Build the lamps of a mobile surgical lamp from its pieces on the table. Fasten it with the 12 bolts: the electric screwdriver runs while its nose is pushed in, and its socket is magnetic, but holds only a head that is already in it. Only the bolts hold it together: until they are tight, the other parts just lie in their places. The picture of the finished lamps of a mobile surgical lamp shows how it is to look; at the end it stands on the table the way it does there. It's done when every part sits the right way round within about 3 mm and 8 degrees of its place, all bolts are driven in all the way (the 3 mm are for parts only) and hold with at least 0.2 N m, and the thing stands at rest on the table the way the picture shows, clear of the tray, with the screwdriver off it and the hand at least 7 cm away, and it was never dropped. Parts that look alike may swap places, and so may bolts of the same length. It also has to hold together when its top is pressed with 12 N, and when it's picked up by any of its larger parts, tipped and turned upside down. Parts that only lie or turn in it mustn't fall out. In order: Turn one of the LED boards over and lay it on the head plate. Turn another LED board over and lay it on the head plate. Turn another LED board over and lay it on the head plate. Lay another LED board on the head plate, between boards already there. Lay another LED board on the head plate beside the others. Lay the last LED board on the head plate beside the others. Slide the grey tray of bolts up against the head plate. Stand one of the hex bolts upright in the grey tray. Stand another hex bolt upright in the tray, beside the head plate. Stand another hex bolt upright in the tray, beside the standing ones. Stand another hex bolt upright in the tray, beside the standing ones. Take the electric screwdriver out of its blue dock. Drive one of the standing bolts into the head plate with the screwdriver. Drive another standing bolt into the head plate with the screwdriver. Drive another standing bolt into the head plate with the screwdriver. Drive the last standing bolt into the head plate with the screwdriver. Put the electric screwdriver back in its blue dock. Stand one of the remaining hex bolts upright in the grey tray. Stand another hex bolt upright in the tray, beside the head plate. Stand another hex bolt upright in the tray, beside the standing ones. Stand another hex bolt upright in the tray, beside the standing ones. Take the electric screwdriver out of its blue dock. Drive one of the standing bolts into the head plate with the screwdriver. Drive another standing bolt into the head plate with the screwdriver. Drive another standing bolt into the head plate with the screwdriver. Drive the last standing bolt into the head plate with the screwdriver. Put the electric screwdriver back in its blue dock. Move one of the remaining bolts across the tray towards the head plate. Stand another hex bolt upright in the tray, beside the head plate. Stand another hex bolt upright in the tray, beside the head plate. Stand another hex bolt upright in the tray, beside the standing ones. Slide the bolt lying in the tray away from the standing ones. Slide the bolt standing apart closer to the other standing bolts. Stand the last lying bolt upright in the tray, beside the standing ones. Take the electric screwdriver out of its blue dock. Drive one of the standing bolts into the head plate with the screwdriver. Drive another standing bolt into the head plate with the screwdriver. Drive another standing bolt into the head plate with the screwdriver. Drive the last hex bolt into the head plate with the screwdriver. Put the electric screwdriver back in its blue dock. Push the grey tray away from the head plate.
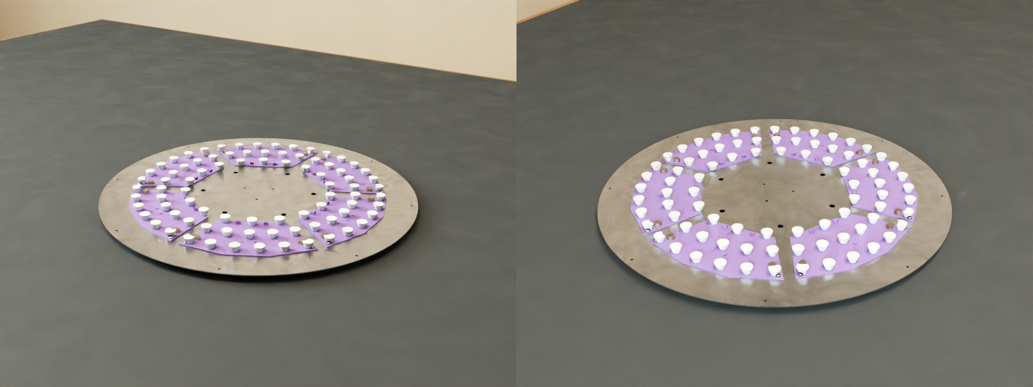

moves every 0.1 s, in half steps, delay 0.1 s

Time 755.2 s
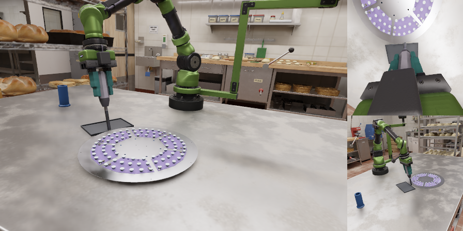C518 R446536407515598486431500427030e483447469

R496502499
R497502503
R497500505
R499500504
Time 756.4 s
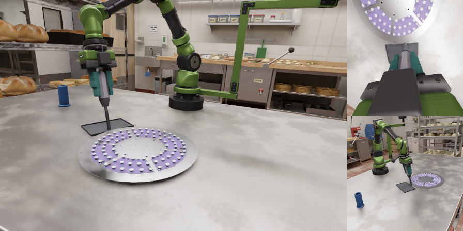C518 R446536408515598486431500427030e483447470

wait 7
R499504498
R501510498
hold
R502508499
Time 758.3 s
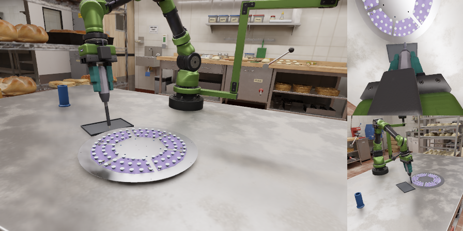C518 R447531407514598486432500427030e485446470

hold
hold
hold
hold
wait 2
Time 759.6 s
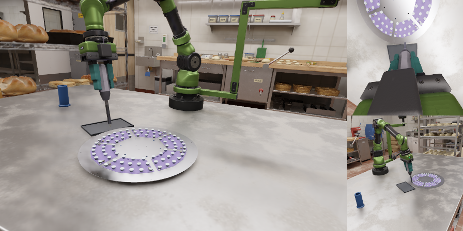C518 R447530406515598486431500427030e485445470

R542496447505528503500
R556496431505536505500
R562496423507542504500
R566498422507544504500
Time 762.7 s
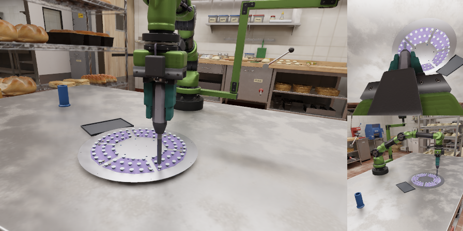C518 R492534352501600501403501523030e506475428

hold
R500500500
R498502501
R498504501
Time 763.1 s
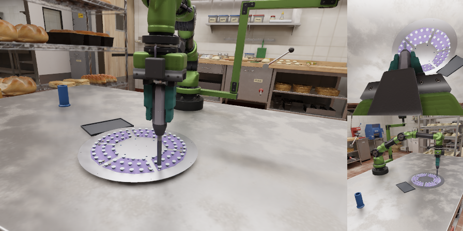C518 R492534352501600501403501523030e506475428

R500504500
R500498500
hold
hold
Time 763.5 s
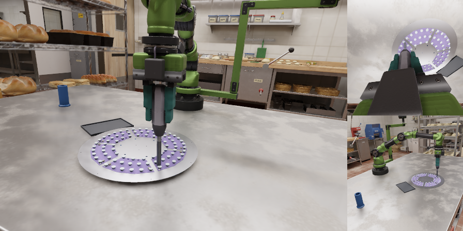C518 R492535352501600501403501523030e506475428

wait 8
R501500502
R501500504
R499500504
R499502502
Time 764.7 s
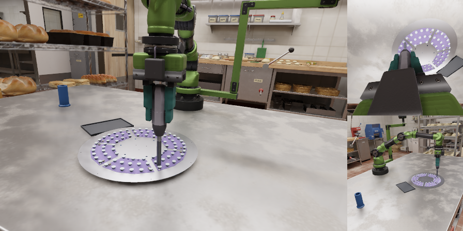C518 R492535352501600500403501523030e506474429

R498502499
hold
R499502498501500502500
R501502498
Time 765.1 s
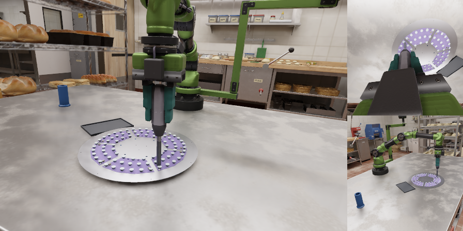C518 R492535352502600501403501523030e506475428

R502502499
R502502501
R501502502
R499502502
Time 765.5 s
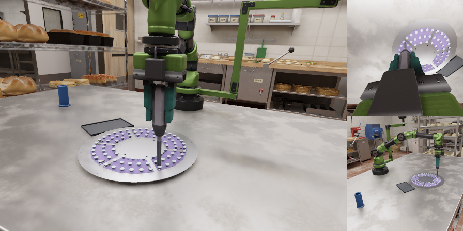C518 R492535352501600501403501523030e506475428

hold
R498502501
hold
hold
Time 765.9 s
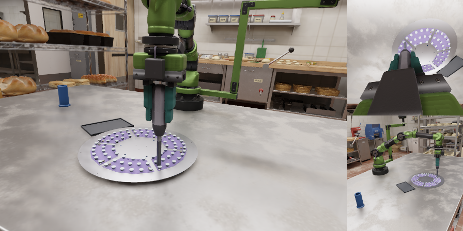C518 R492535352501600500403501523030e506474429

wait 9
R500502500
R500504500
R500508500
hold
R500508500
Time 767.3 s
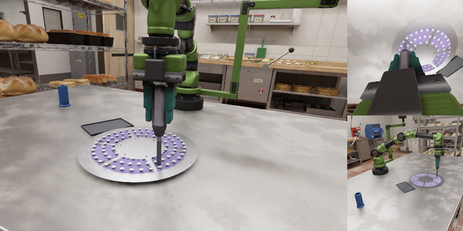C518 R492535352501600501403501523030e506475428

R500508500
R500508500
R500508500
R500508500
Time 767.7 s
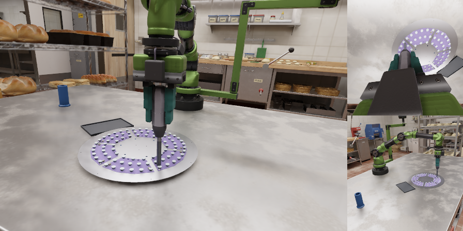C518 R492535352501600501403501523030e506475428

R500508500
R500510500
hold
hold
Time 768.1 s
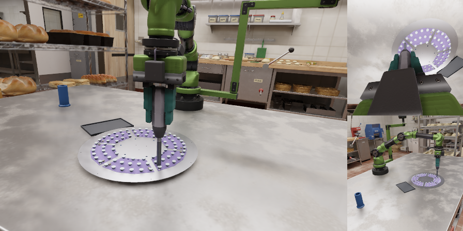C518 R492536352501600501403501523030e506475428

hold
hold
hold
hold
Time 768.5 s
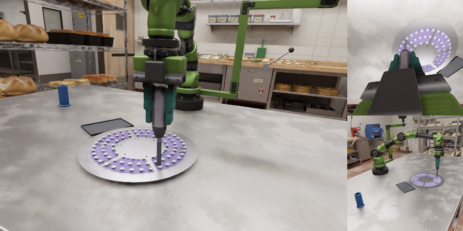C518 R492536352501600501403501523030e506475428

R500508500
hold
hold
hold
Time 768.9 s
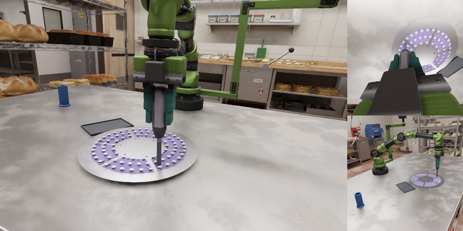C518 R492536352501600501403501523030e506475428

hold
R500508500
hold
hold
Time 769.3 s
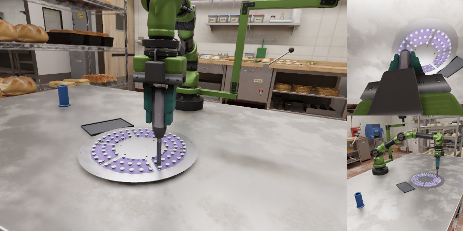C518 R492536352501600501403501523030e506475428

R500508500
hold
R500510500
hold
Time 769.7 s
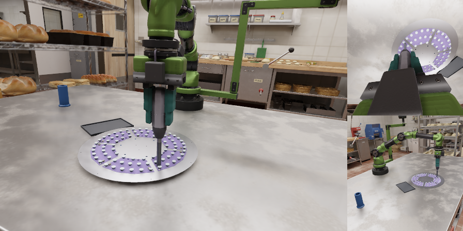C518 R492536352501600501403501523030e506475428

hold
hold
hold
R500510500
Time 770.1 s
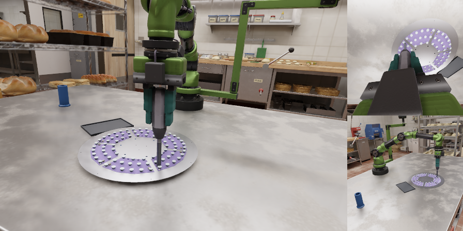C518 R492536352501600501403501522030e506475428

hold
hold
hold
hold
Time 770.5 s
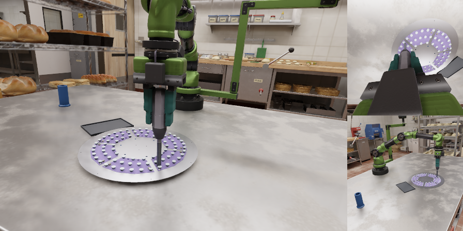C518 R492536352501600501403501523030e506475428

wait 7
R500494500
R501466502
R501458502
hold
R502492499
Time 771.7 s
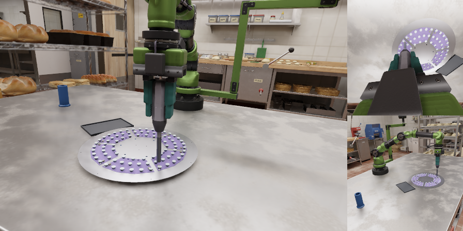C518 R492531353501600501403501523030e506474429

hold
hold
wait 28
R500496500
R497482503
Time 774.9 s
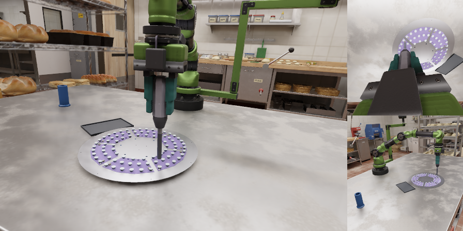C518 R492530353501600501403501523030e506474429

R491466506500504500500
R472464526500512500500
R450472553500522500500
R434480572500528500500
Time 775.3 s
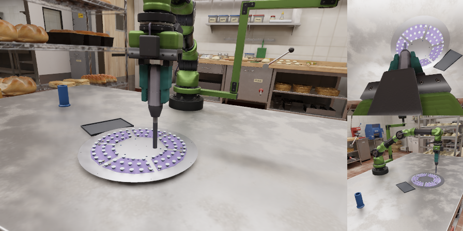C518 R488525357501600501404501529030e505471431

R431488576500530500500
R430490577500530500500
R430488577500530500500
R430484577502532499500
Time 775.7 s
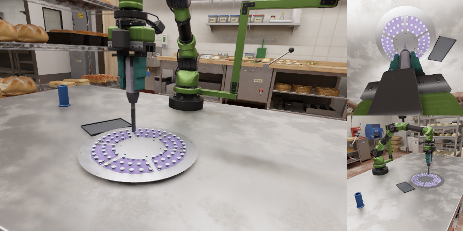C518 R473522373501600500413501549030e501456443

R430482579502532501500
R430484579501530502500
R432486578500530500500
R430486577500530500500
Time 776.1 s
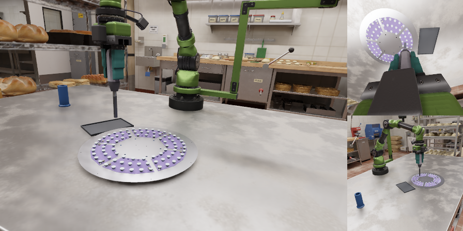C518 R456519392501600500429501571030e498447456

R429484575500530500500
R430484577502530499500
R430486579502532499500
R431486576501532502500
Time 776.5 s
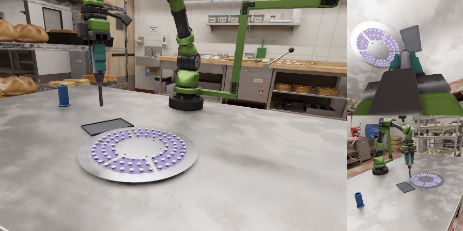C518 R442516407501600500445500583030e496445461

R431486576501530502500
R431488576500530500500
R433488576500530500500
R434490578500530500500
